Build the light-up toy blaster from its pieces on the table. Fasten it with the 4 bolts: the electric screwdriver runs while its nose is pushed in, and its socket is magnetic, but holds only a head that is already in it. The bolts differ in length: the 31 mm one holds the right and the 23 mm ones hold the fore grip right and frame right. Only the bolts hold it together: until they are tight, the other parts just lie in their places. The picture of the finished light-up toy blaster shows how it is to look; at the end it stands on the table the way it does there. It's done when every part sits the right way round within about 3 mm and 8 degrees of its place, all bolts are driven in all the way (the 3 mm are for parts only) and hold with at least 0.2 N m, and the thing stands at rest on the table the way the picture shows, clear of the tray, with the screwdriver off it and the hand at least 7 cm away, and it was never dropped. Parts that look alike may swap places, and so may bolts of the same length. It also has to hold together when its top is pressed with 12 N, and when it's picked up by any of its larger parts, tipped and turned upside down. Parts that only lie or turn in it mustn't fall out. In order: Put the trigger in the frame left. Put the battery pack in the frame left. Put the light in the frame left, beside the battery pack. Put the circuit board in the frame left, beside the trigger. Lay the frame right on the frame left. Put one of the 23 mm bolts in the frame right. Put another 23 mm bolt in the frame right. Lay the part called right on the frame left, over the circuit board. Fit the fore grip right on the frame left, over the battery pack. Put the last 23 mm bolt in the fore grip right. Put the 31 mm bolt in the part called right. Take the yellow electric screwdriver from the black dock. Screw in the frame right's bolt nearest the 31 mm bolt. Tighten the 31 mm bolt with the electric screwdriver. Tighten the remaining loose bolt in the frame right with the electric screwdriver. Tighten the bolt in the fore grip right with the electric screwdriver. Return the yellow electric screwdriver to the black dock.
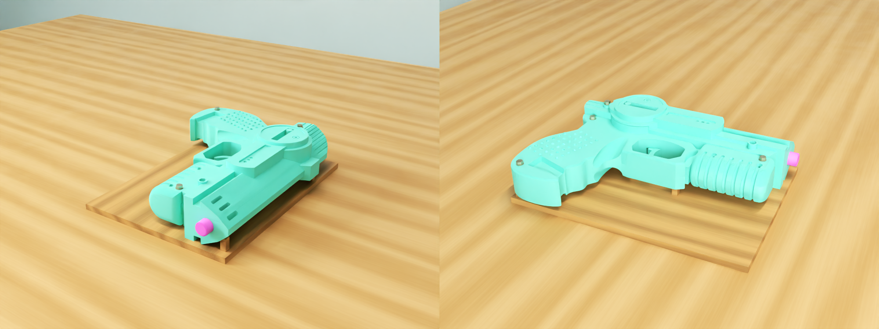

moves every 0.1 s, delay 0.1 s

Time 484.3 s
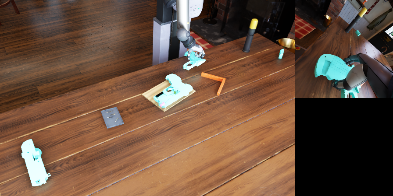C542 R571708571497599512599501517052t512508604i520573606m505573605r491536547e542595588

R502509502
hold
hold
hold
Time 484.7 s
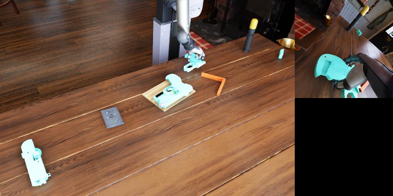C542 R572711572497599512598501517052t512508605i520573606m505573605r491536547e542598586

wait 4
R501501501
R501506500
R501510500
R501510500
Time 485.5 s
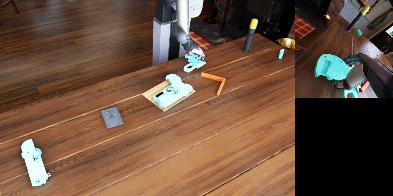C542 R572712572497599512598501517052t512508605i520573606m505573605r491536547e542599585

R502508500500500500500
R502506500
R502504501
R501502501
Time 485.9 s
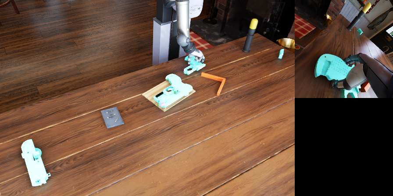C542 R572716572497599512598501517052t512508605i520573606m505573605r491536547e542601583

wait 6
R500499501
R500500501
R500501501
R500502501
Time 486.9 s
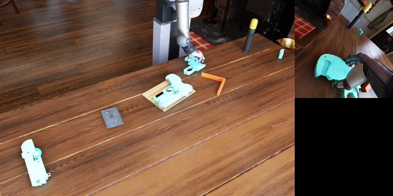C542 R572716572497599512598501517052t512508605i520573606m505573605r491536547e542602582

R501502501
R501502501
hold
R500502501
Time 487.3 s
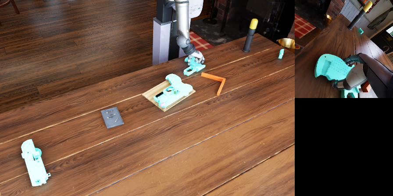C542 R572717572497599512599501517052t512508605i520573606m505573605r491536547e542603582

R501502501500500500500
R501502501
R500499501t502520497i499492500
Rm500491499
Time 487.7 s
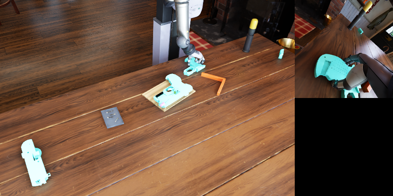C542 R572718572498599512599500517052t512508605i520573606m505572604r491536547e541604581

hold
R501499501m500490499
hold
Rt501519498
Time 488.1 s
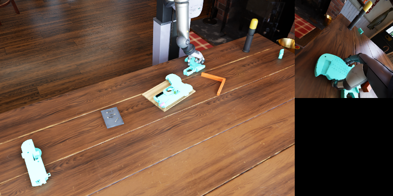C542 R572718572497599512599500517052t513508604i519573606m506573605r491536547e541603581

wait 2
Rt500514499i500494500m500493499
Rt500504500i500498500m500498500
Rt500499500i500501500m500501500
Rt500498500i500503500m500503500
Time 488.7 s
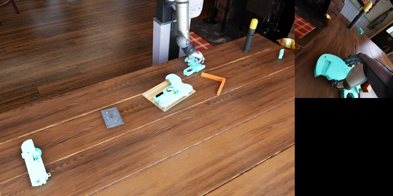C542 R572718572497599512599500517054t513507605i520573606m506573605r491536547e542603581

Rt500498500i500504500m500504500
Rt500496500i500505500m500505500
Rt500491500i500507500m500509500r500499504
Ri500504500m500509500r500498505
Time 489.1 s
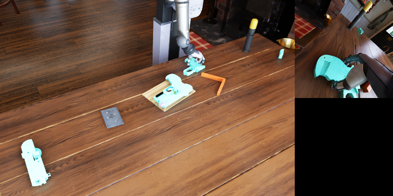C542 R572718572497599512599501517062t513503605i520579606m506578605r491536547e542603581

Rm499508500r500498506
Rt500499500r500499504
Rr500500503
hold
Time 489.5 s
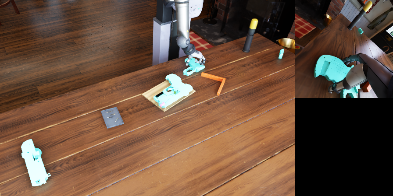C542 R572718572497599512599501517075t512496605i520581606m505587605r492534554e542603581

Rm500499500
hold
hold
Rm500498501
hold
Rm500497501
Rm501497500
Rm501496500
hold
Rm500497500
hold
hold
hold
Rm499499500
hold
Rm499500500
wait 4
Rm500501500
hold
hold
Rm500501500
hold
hold
Rm500501500
Rm500502500
hold
hold
hold
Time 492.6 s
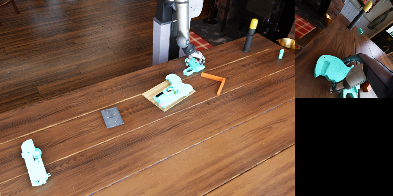C542 R572718572497599512599500517073t512497605i520581606m505584605r492534555e542603581

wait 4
R500496501m500500501
R500490501
R500483501m500498500
R500477501
R500472501
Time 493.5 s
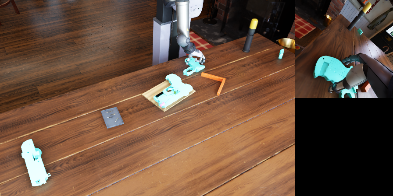C542 R572715572497599512599501517073t512497605i520581606m505584606r492534555e542601583

R500469501m500499500
R500475502
hold
R501495501
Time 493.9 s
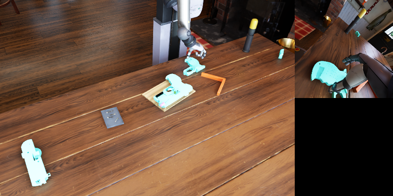C542 R572705572497599512599501517072t512497605i520581606m505582605r492534555e544594590

hold
hold
hold
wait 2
Rt500501500i500499500
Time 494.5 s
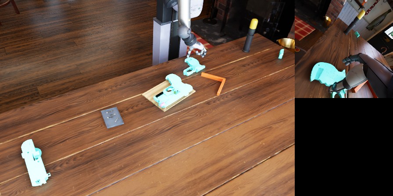C542 R572704572497599512599501517072t512497605i520581606m505582605r492534555e544593591

Rt501509499i497491502m500490498
Rt503531488i496476502m499473490
Rt504537473i496465499m499460472
Rt504527466i498469497m500469465
Rt502511476i499484497m501484470
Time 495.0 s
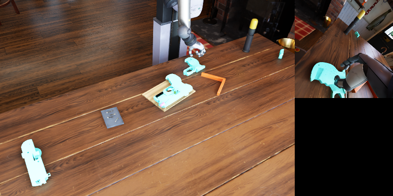C542 R572704572497599512599501517017t515526594i515559608m504553593r492534555e544593591

Rt501502487i500493498
Rt500501494i500497499
Rt500501498m500499497
Rt500501498
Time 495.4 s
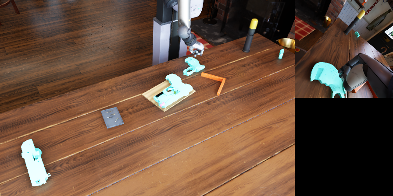C542 R572704572497599512599501517000t517537569i515539604m505537564r492534555e544593591

Rm500500499
hold
Rt500500499
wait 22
R499499499
R494499491500502500500
R488499481499505500500e491503495
R481499469498508500500
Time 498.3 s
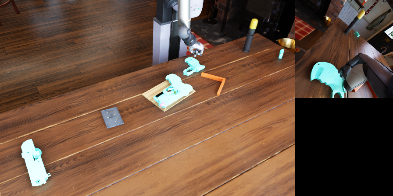C542 R571704571497599512599501517000t517537567i515539604m505537562r492534555e544593591

R476499461497510500500
R471499454497511500500
R469499450497511500500e487514486
R467499448497512500500
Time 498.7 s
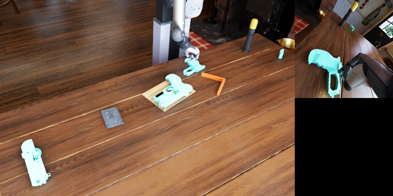C542 R563704558499600510600501506000t517537567i515539604m505537562r492534555e540596587

R467499448496512500500
R468498449496512500500
R470497449496512501500e487520486
R470497449496512501500
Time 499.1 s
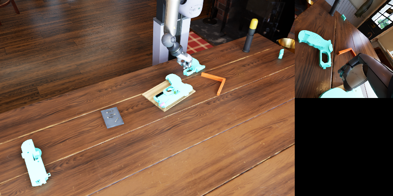C542 R552704539500600506600500491000t517537567i515539604m505537562r492534555e536602582

R469498449496513500500
R470498451496512500500
R474498455496511500500
R479498461497509500500
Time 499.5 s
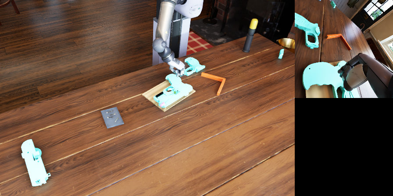C542 R541703520501600503597500476000t517537567i515539604m505537562r492534555e532611577

R483498468497508500500
R486499476498506500500
R490499483498504500500
R495499490
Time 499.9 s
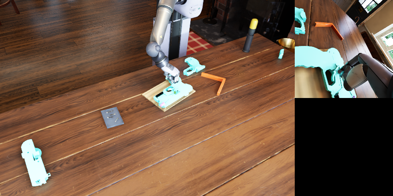C542 R534703507501600500594499467000t517537567i515539604m505537562r492534555e529620573

hold
hold
hold
hold
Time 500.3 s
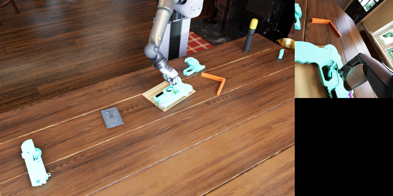C542 R532703505501600499594499465000t517537567i515539604m505537562r492534555e529622572

hold
hold
hold
hold
R500499501
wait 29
R501504501500501500500
R501512501
R501518501
R500518501
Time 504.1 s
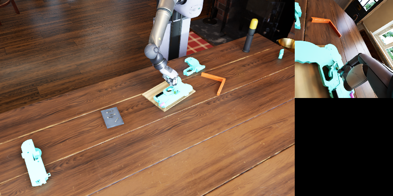C542 R532705505501600499593499464000t517537567i515539604m505537562r492534555e529623572

R499515501e495510498
R500511501
R500507501
hold
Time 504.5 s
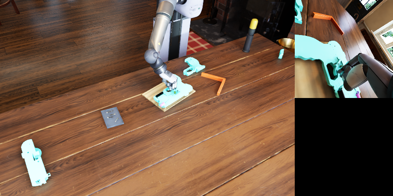C542 R532711505501600499593499464000t517537567i515539604m505537562r492534555e528627571

R500501501
hold
hold
hold
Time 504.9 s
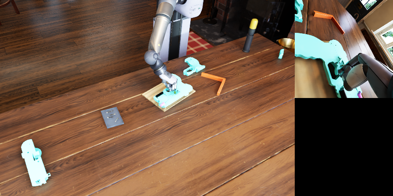C542 R532712505501600499593499464000t517537567i515539604m505537562r492534555e527628571

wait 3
R500499502
R500499503
R500499504
R500499504
R500499504
R500500503
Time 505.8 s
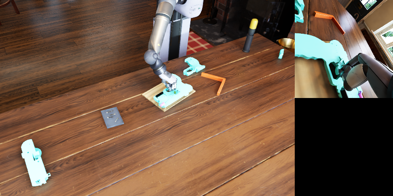C542 R532712505501600499593499464000t517537567i515539604m505537562r492534555e527627571

R500500504
R501500504
R501499504
R501499503
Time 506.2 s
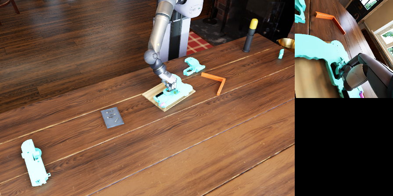C542 R532712506501600499593499464000t517537567i515539604m505537562r492534555e527626571

R500500503
R500500503
R501499503
hold
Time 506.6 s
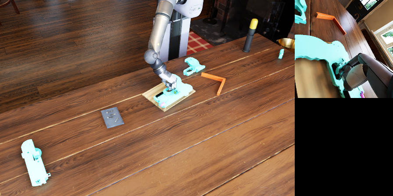C542 R532713507501600499593499464000t517537567i515539604m505537562r492534555e527626571

R502498502
R501499502
hold
hold
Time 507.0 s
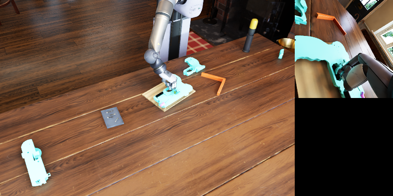C542 R532712508501600499593499464000t517537567i515539604m505537562r492534555e527625571

hold
hold
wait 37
R501499502
hold
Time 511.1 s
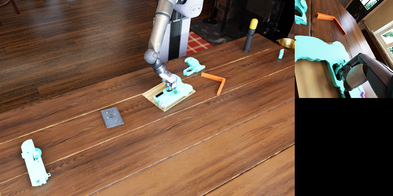C542 R532713508501600499593499464000t517537567i515539604m505537562r492534555e527625571

hold
R500498502
hold
R500499502
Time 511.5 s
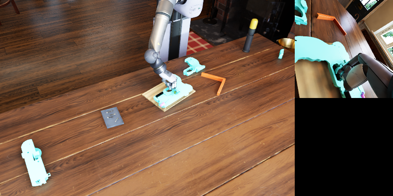C542 R532712508501600499593499464000t517537567i515539604m505537562r492534555e527625571

hold
hold
hold
hold
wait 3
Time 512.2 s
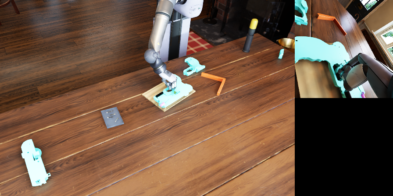C542 R532713508501600499593499464000t517537567i515539604m505537562r492534555e527624571

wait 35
R500498501
R500496500499500501500
R500494501
R500491502
R502491505
R505493510
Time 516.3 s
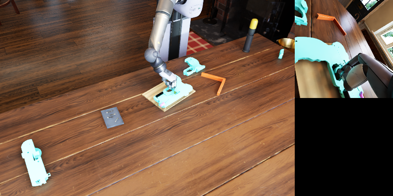C542 R532711508500600498593499464000t517537567i515539604m505537562r492534555e528623572

R507498512
R507501512
R505504509
R503506505
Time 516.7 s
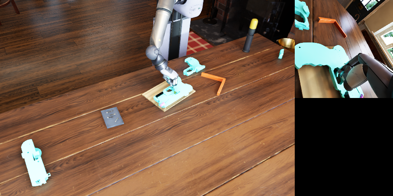C542 R534710512500600498593499464000t517537567i515539604m505537562r492534555e528619573

R501505503
R500503501
hold
hold
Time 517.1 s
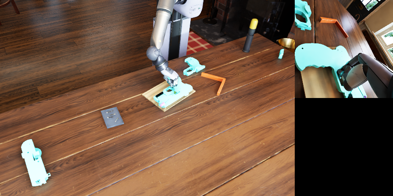C542 R534712513500600498593499464000t517537567i515539604m505537562r492534555e528619573

hold
hold
Ri499502501
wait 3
R500501500
R499501500
R499501499i500501500
hold
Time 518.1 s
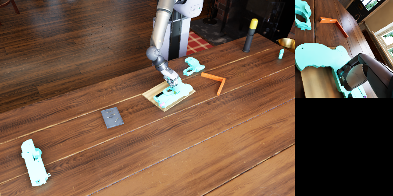C542 R534712513500600498593499464000t517537567i514540604m505537562r492534555e528620573

Ri499502501
R500499500i500500501
hold
hold
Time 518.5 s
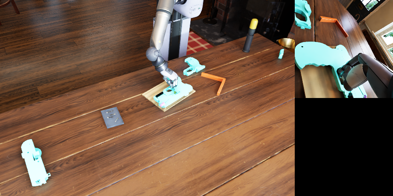C542 R534712512500600498593499464000t517537567i514541605m505537562r492534555e528620573

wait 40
R500499500
hold
hold
hold
hold
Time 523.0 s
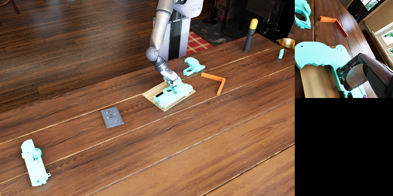C542 R534712512500600498593499464000t517537567i515539604m505537562r492534555e528620573

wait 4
R501496502
R501493502
R501489502
R501486501
R501484496e498496502
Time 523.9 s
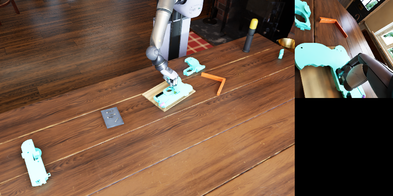C542 R534710512500600498593499464000t517537567i515539604m505537562r492534555e528619573

R501484489
R502483481500500499500
R503484476
R504487475
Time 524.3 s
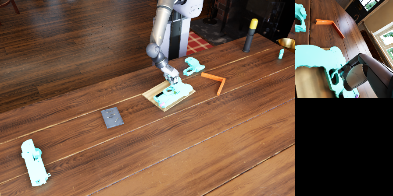C542 R534705509500600498593499464000t517537567i515539604m505537562r492534555e529619573

R503490478
R501494486
R501496494
hold
